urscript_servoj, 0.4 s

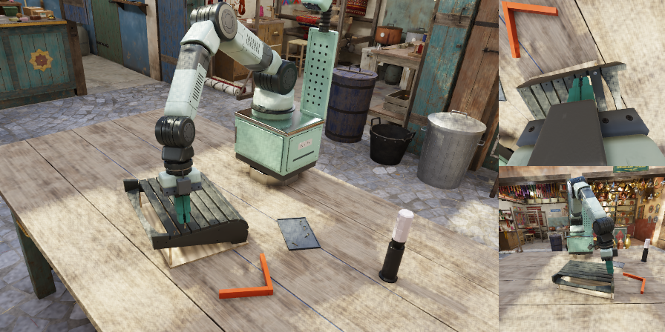R joints -5 53 18 88 -9 34 -48, 542 170 138, 7 18 -98, 94 -34 0, 5. Camera 998 838 713, -63 -62 -47, -71 70 5
servoj([-0.0910, 0.9261, 0.3116, 1.5286, -0.1538, 0.5993, -0.8327])
rq_move(240)

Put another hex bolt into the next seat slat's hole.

servoj([-0.0924, 0.9370, 0.3090, 1.5299, -0.1560, 0.5874, -0.8325])
